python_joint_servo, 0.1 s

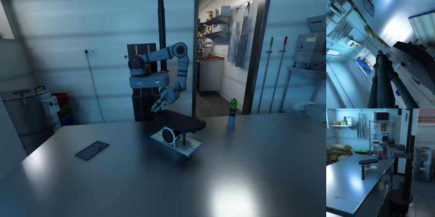R joints 6 -93 69 118 -78 85 -109, 446 83 174, 73 -63 -25, -19 16 -97, 12. Torso joints 793. Base. Camera 1293 115 512, -93 2 -37, 4 100 -5
arm.servo_j([0.099, -1.626, 1.202, 2.062, -1.358, 1.480, -1.902])
arm.gripper.move(0.012)
torso.move(0.793)
base.move(0.000, 0.000, 0.000)

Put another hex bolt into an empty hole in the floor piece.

arm.servo_j([0.088, -1.587, 1.212, 2.036, -1.389, 1.495, -1.919])
arm.gripper.move(0.007)
